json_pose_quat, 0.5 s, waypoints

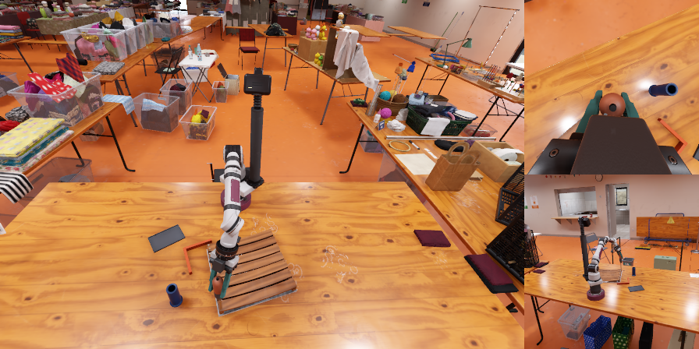R 454 394 191, 41 11 -91, 26 -97 0, 34. Camera 667 728 979, -61 -50 -62, -66 75 5
{"arm": {"position": [0.454, 0.394, 0.191], "rotation": [0.027, -0.968, -0.129, -0.216], "gripper": 0.034}}

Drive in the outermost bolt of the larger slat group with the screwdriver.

{"arm": {"position": [0.457, 0.392, 0.188], "rotation": [0.025, -0.968, -0.129, -0.212], "gripper": 0.000}}
